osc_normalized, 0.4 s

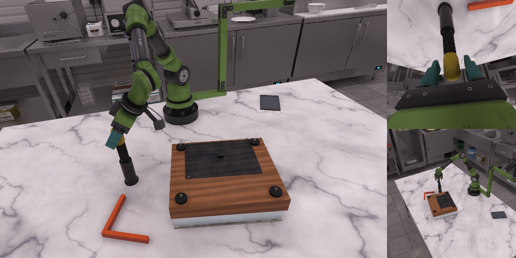R 358 -250 191, -19 -54 -82, 94 -34 0, 58. Camera 941 -127 592, -80 16 -58, 23 97 -5

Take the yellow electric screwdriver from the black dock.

[0.001, -0.006, -0.038, 0.000, 0.000, 0.000, -0.24]
